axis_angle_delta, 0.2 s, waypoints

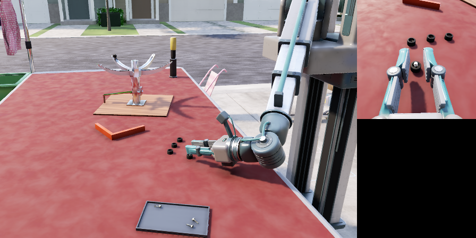R 571 354 42, 65 -72 -24, -72 -69 11, 20. Base. Camera 783 1169 456, -19 -91 -36, -98 20 0

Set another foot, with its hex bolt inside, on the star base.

position: 0.0 -0.1 0.8; rotation: 0.94 0.25 -0.22 2.3
